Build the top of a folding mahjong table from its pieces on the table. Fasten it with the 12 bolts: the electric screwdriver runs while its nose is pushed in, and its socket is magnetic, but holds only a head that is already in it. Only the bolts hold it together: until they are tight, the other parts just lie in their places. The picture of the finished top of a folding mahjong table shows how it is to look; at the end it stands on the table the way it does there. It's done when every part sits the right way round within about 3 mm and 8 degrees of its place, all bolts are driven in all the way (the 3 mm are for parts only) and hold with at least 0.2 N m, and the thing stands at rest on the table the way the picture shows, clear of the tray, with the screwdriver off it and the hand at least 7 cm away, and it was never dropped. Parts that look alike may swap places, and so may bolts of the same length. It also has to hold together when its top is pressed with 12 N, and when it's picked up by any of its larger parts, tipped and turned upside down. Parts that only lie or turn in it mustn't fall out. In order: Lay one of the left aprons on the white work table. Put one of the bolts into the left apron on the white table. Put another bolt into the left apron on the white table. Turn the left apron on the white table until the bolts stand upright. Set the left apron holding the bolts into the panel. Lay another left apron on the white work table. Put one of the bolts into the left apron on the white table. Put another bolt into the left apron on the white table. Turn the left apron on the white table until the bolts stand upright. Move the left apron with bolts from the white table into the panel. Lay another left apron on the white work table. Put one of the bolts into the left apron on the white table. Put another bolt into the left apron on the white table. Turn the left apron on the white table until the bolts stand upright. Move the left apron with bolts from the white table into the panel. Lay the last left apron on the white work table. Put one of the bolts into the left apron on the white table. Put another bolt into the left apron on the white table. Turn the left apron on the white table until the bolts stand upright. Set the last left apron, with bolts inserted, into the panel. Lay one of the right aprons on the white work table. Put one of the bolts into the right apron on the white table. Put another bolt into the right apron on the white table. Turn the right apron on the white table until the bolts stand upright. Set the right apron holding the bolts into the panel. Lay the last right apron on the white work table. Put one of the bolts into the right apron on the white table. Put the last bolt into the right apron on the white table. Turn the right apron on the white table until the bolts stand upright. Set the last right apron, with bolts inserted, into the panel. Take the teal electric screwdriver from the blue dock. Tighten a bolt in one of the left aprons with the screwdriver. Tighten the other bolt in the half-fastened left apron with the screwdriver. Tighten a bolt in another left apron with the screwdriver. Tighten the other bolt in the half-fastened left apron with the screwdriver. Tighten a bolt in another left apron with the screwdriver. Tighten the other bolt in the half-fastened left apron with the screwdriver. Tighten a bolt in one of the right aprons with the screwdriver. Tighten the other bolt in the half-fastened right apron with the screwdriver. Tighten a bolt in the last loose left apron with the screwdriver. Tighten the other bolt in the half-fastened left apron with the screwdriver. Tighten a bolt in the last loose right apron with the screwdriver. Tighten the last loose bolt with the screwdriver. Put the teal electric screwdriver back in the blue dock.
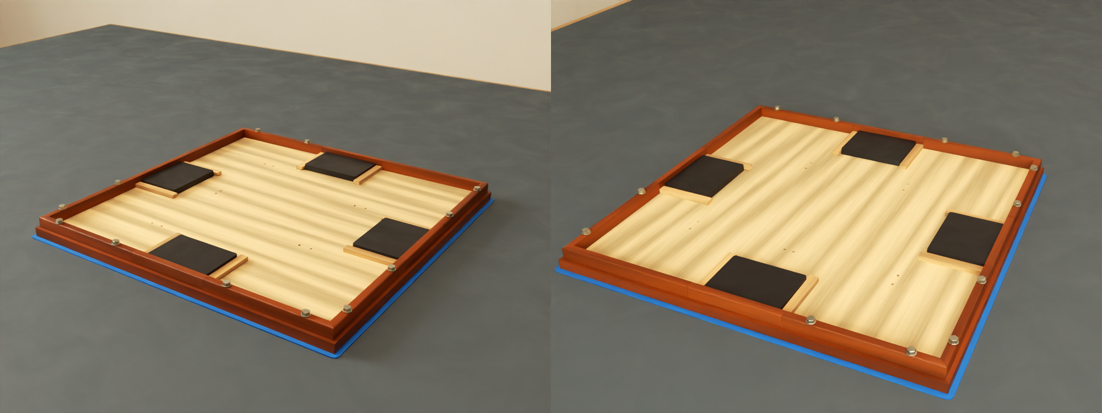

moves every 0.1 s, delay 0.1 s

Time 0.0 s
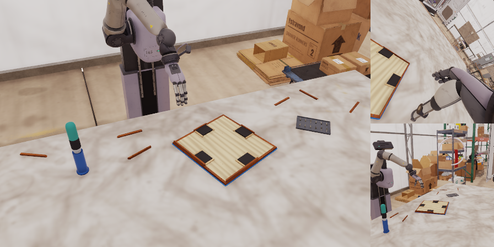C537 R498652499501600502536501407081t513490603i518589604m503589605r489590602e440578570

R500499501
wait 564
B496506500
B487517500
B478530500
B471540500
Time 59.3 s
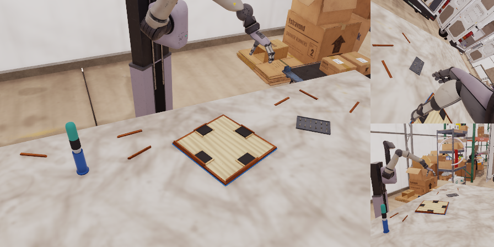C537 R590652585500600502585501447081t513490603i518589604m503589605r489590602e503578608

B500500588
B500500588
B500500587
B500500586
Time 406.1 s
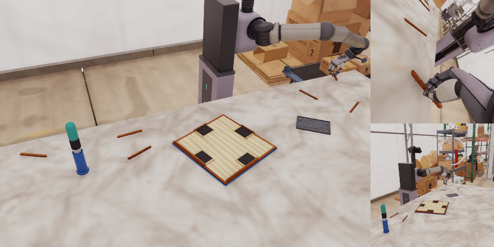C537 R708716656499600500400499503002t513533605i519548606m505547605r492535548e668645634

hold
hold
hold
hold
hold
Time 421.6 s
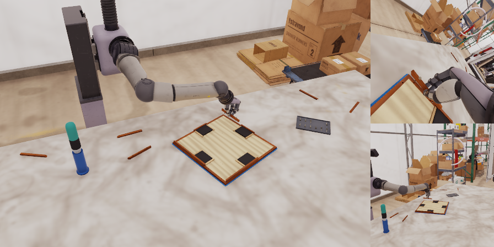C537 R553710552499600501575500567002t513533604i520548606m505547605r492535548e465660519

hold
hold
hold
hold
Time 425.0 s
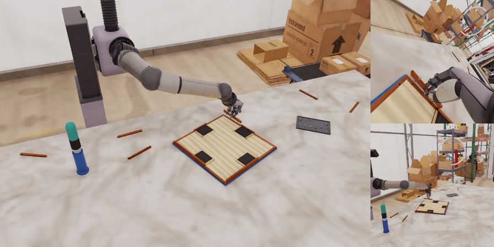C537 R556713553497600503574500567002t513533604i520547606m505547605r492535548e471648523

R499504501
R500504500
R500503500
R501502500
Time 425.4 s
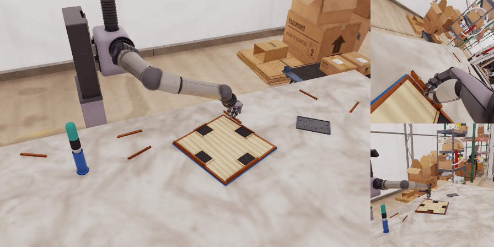C537 R556714553497600504573500568002t513533604i520547606m505547605r492535548e472648523

R501502500499500499500
R500501500498500498500i500496498
R499502501497500498500
R498502501497500498500
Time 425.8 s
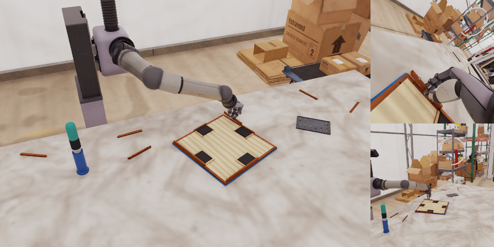C537 R557715553498600503573500568002t513533604i520547605m505547605r492535548e472648523

R499502501497500498500
R499502501498500498500
R499501501
R499500501499500499500
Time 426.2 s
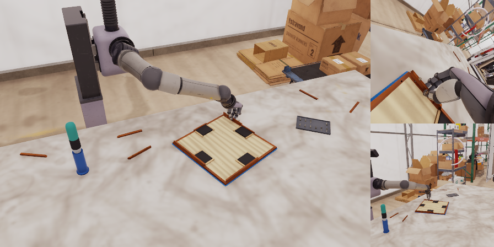C537 R557716553500600500573500568002t513533604i520547605m505548605r492535548e471648523

hold
Ri499497499
hold
hold
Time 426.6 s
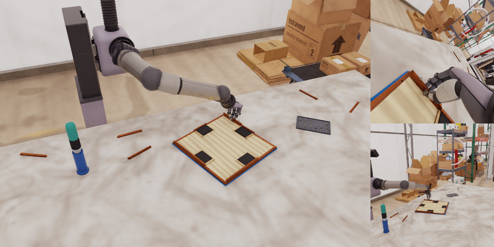C537 R557716553501600499573500568002t513533604i520547605m505547605r492535548e471649523

hold
hold
hold
hold
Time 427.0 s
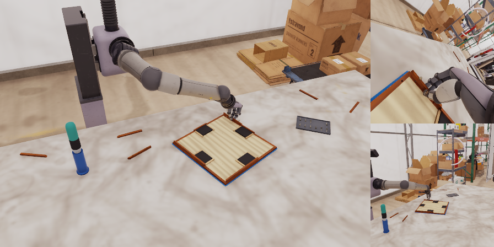C537 R556717553501600499573500568002t513533604i520547605m505547605r492535548e471649523

hold
R499499500t501506498
hold
R498500499500499500500
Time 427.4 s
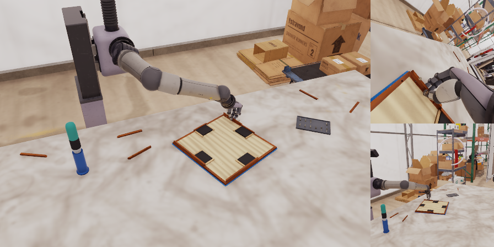C537 R556716553501600499573500568002t513533604i520547605m505547605r492535548e471649523

R498500499500498500500
R498500499500498500500
R498499500500498500500
R499499500
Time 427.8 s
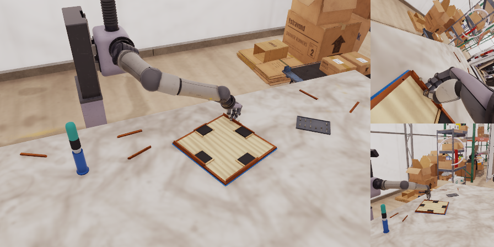C537 R556717552501600499572500569002t513533604i520547605m505547605r492535548e471649522

hold
R500500500t501507498
R500500500
R500500500
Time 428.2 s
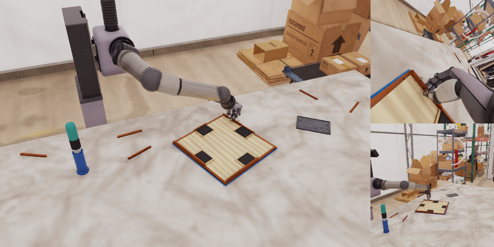C537 R556717552501600499572500570002t513533604i520547605m505547605r492535548e471649522

hold
hold
Rt500504499i499498499m500498499
Rt500501500i500499500m500499500
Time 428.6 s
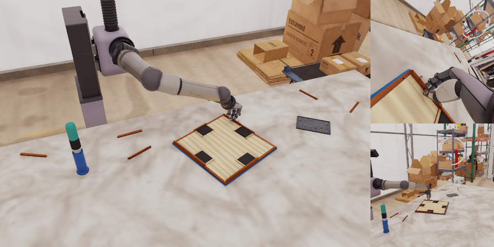C537 R556717552501600499572500570002t513533604i520547605m505547605r492535548e471649523

Rt500499500i500501500m500501500
Rt500499500i500502500m500502500
Ri500501500
hold
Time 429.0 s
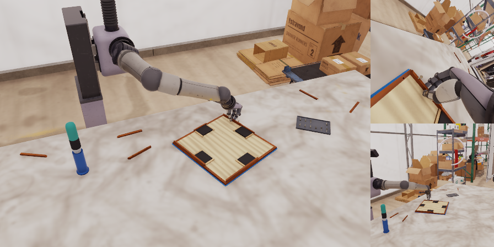C537 R556717552501600499572500570005t513531605i520549605m505549605r492535548e471649523

Rm500499500
Rm500499500
hold
hold
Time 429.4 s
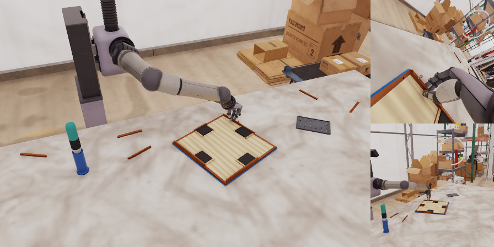C537 R556717552501600499572500570005t513531605i520549606m505549605r492535548e471649523

hold
hold
hold
hold
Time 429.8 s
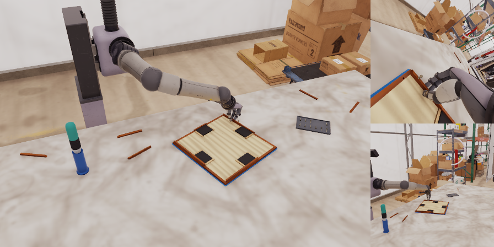C537 R556717552501600499572500570005t513531605i520549606m505549605r492535548e471649523

Rt500498500i500501500m500502500
R500499500500499500500
Rr500500501
Rt500498500i500501500r500499504
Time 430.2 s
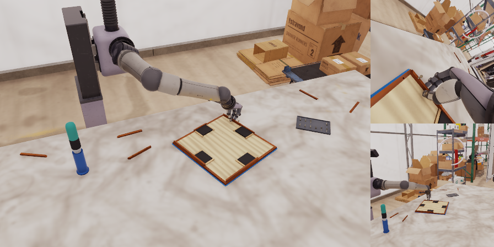C537 R556717552501600499571500570008t513529605i520550605m505550605r492535548e471649523

R499500501
R499499501r500499504
Rr500499503
Rr500499503
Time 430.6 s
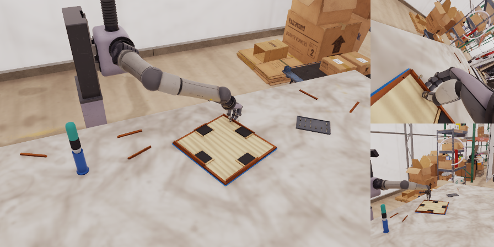C537 R556717552501600499571500570010t513528605i520551605m505551605r492534553e471649523

Rr500500502
hold
hold
hold
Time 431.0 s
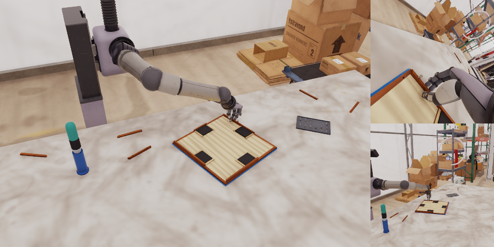C537 R556717552501600499571500570010t513528605i520551605m505551605r492534555e471649523

hold
Rt499502500i500498500m500499500
Rt499505500i500494500m500495500
hold
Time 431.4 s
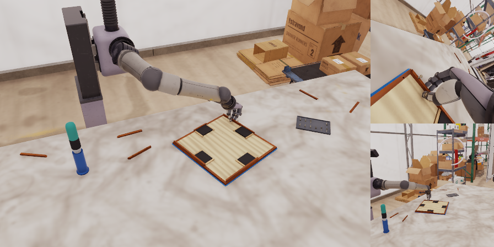C537 R556717552501600499571500570007t512530605i520549606m505549605r492534555e471649523

Rt500505500i500494500m500495500
Rt500502499i499498499m500499499
Rt501506498i499497498m500498499r500500499
Rt501509497i499495498m500496498r500500497
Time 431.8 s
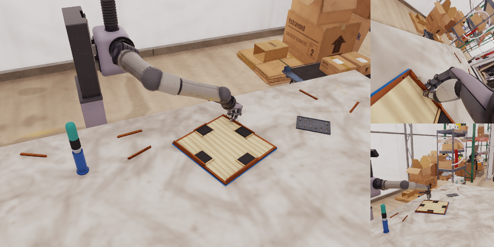C537 R556717552501600499571500570000t512532604i520545605m505546605r492534555e471649523

hold
Rt501507498
Rt500503499i499498499m500499499r500500501
Rt500499500i500501500m500501500
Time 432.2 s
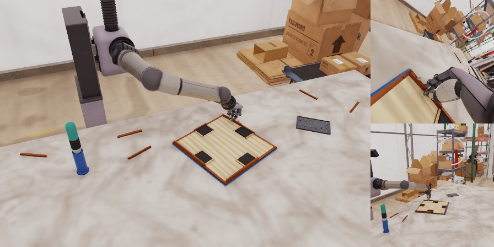C537 R556717552501600499571500570000t512533604i521544605m506545605r492534553e471649523

Rt500498500i500503500m500502500
Rt500498500i500503500m500503500r500500501
Rt500498500
Rt500499500i500502500
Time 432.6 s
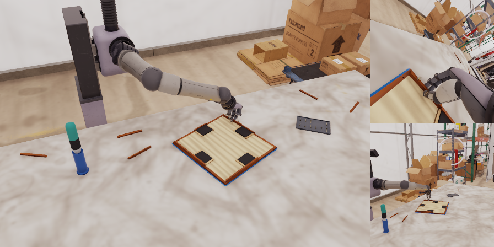C537 R556717552501600499571500570004t512531604i520547605m506548605r492534554e471649523

Rt500499500i500502500
Rr500500501
hold
Rm500501500
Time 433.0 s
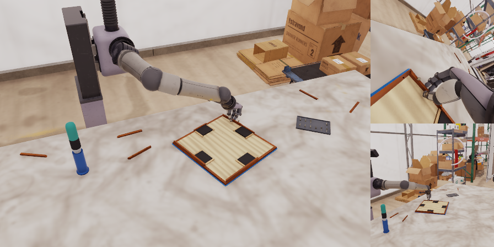C537 R556717552501600499571500570007t512530604i520549605m506549605r492534555e471649523

hold
hold
hold
hold
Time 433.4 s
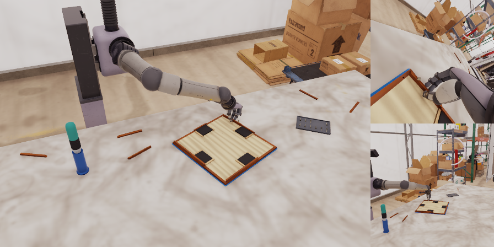C537 R556717552501600499571500570007t512530604i520549605m506550605r492534555e471649523

hold
hold
hold
hold
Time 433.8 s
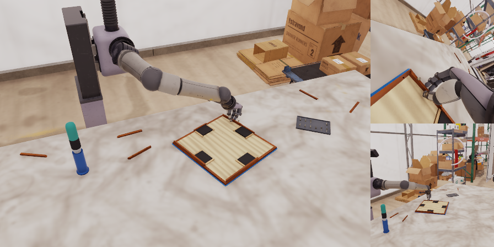C537 R556717552501600499571500570007t512530604i520549605m506550605r492534555e471649523

hold
hold
hold
hold
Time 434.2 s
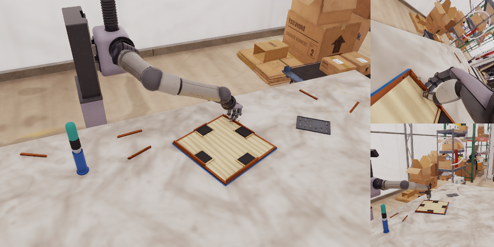C537 R556717552501600499571500570007t512530604i520549605m506550605r492534555e471649523

hold
R499500500
R499500500501501501500
hold
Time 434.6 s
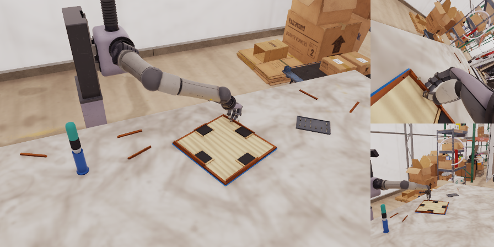C537 R556717552501600499571500570007t512530604i520549605m506550605r492534555e471649523

R499500500
Rt501499500
hold
Rt500504500i499495500m500496500
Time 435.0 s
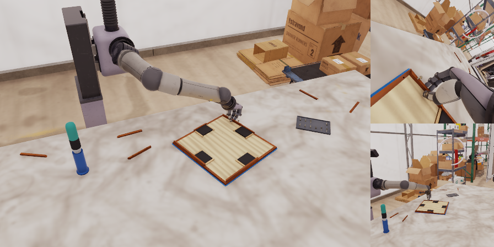C537 R556717551500600500572500570007t512530604i520549605m506550605r492534555e471649523

hold
Rt500504500i500494500m500496500
Rt500502499i500498499m499499500
Rt501506498i499497499m499498499r500500499
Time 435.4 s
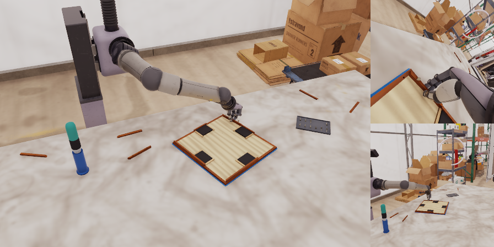C537 R556717551500600500572500570002t512531605i520545606m506546605r492534555e471649523

Rt501508497i499497498r500500497
Ri499496498m500497498
hold
Rr500500498
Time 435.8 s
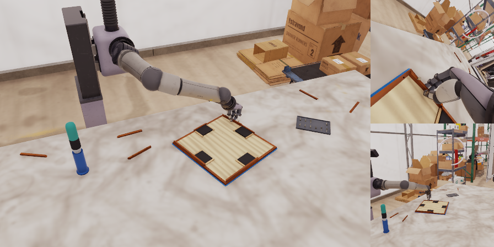C537 R556717551500600500572500570001t512533604i520545605m505546605r492534553e471649523

Rm500497499r500500498
Rr500500498
Rr500500498
Rr500501498
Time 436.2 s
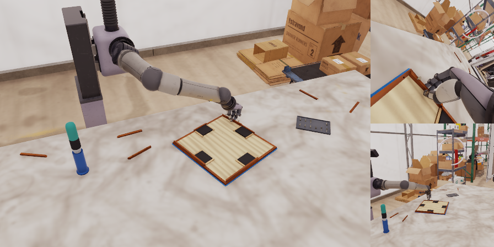C537 R556717551500600500572500570001t512533604i520545605m506546605r492534551e471649523

hold
Rr500501499
Rr500501499
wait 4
R499499501
R499498501
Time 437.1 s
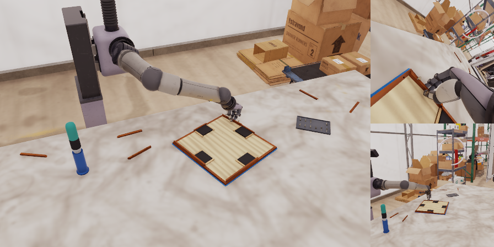C537 R556717551500600500572500570001t512533604i520545605m506546605r492536548e471649523

R500498501500501500500
R500499502500502500500
R500499502
R500499502
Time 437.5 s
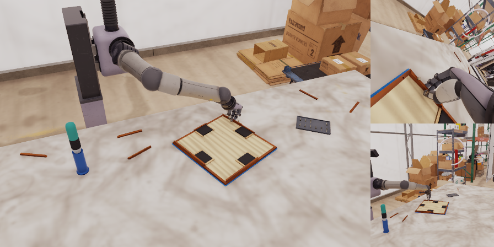C537 R556717552500600500573500569001t512533604i520545605m506546605r492536548e471649523

R501499502
hold
R501499501
Ri499496499
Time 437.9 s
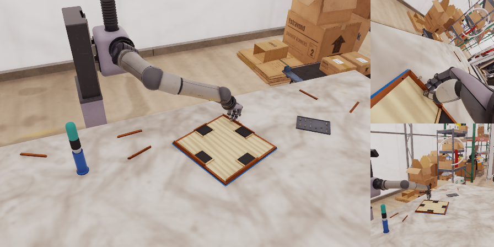C537 R557717552500600500573500569001t512532604i520545605m505546605r492536548e472648523

hold
Rt500505499i499498499m500498499
Rt500501500i500499500m500499500
Rt500499500i500501500m500501500
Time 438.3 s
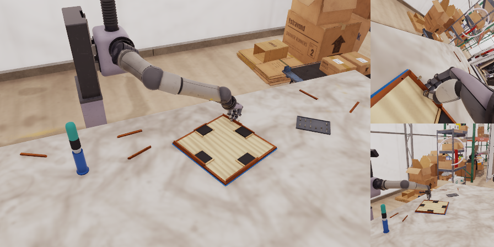C537 R557717552500600500573500569001t512532604i520545605m506546605r492536548e472648523

Rt500498500i500502500m500502500
hold
hold
Rm500501500
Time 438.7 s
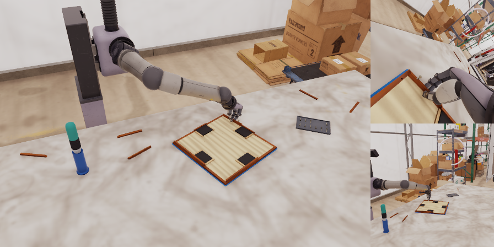C537 R557717552500600500573500569006t512529605i520547605m506548605r492536548e472648523

Ri500502500r500499502
Rm500501500r500499504
Rr500499505
Rr500499504
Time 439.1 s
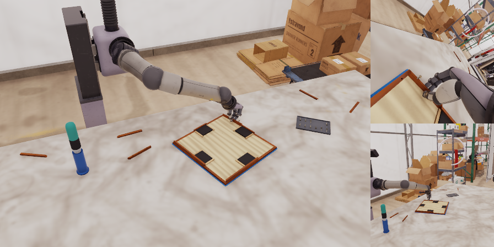C537 R557717552500600500573500569007t512530605i520549605m506549605r492535551e472648523

Rr500499503
hold
Rr500500502
Rr500500501
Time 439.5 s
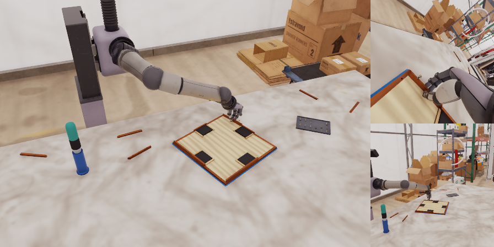C537 R557717552500600500573500569007t512530605i520549605m506549605r492534555e472648523

hold
hold
hold
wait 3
R499500501500498500500
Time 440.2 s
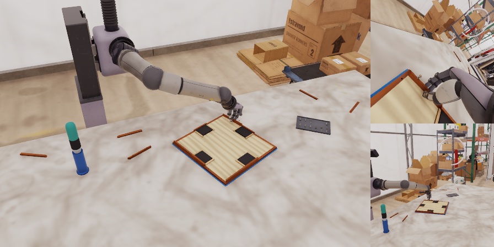C537 R557717552500600500573500569007t512530605i520549605m506549605r492534555e472648523

R499500501500497500500
R500500501500497500500
R500500501500497500500
hold
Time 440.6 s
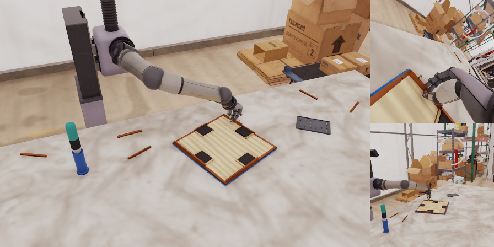C537 R557717552500600500571500570007t512529605i520549605m506549605r492534555e473648524

hold
hold
Rt500505500i500495500m500495500
hold
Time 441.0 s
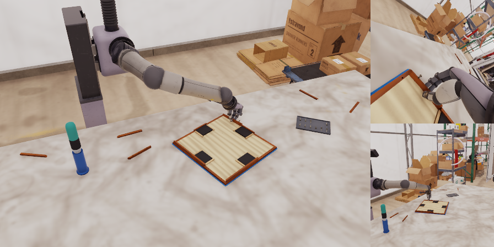C537 R557717552500600501570500572007t513529605i520549605m506549605r492534555e473648524

Rt500506500i500494500m500495500
Rt500505498i499498499m499499499
Rt501509497i499497498m499498498r500500498
hold
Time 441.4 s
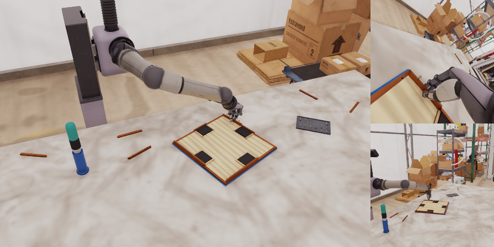C537 R557717552500600501570500572003t513530606i520545606m506546606r492534555e473648524

Rt501511497i499496499m500496499r500500497
hold
Rr500500498
Ri499495498r500500498
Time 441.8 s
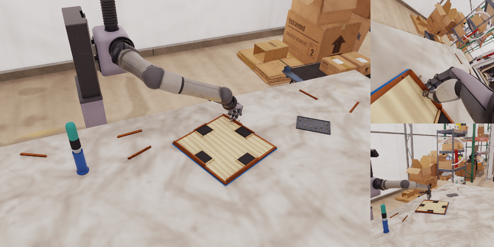C537 R557717552500600500570500572002t513531605i520546606m505546606r492534552e473648524

Rr500500498
Rr500500498
Rr500501498
Ri499496499
